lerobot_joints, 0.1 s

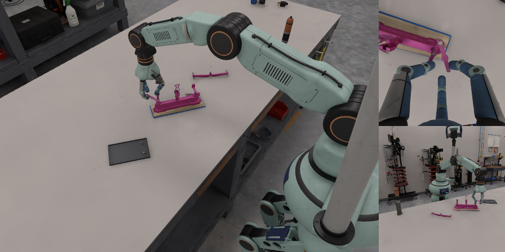R joints -3 59 45 0 66 -39, 663 35 87, 0 0 -100, 74 67 0, 32, tips 0 -24 147, 21 12 147, -20 12 146. Torso joints 253. Base. Camera -14 649 836, 42 -54 -73, -79 -61 -1
{"j1.pos": -2.8, "j2.pos": 59.3, "j3.pos": 45.1, "j4.pos": -0.2, "j5.pos": 66.4, "j6.pos": -39.1, "grip.pos": 22, "thumb_x.pos": 0.0, "thumb_y.pos": -24.1, "thumb_z.pos": 146.6, "index_x.pos": 20.8, "index_y.pos": 11.9, "index_z.pos": 146.6, "middle_x.pos": -20.4, "middle_y.pos": 11.8, "middle_z.pos": 146.4, "t1.pos": 253.0, "forward.pos": 0.0, "left.pos": 0.0, "turn_left.pos": 0.0}

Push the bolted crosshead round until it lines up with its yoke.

{"j1.pos": -2.7, "j2.pos": 59.3, "j3.pos": 45.1, "j4.pos": -0.3, "j5.pos": 66.4, "j6.pos": -39.2, "grip.pos": 20, "thumb_x.pos": 0.0, "thumb_y.pos": -24.1, "thumb_z.pos": 146.5, "index_x.pos": 15.8, "index_y.pos": 7.9, "index_z.pos": 144.6, "middle_x.pos": -21.1, "middle_y.pos": 12.3, "middle_z.pos": 146.3, "t1.pos": 253.0, "forward.pos": 0.0, "left.pos": 0.0, "turn_left.pos": 0.0}
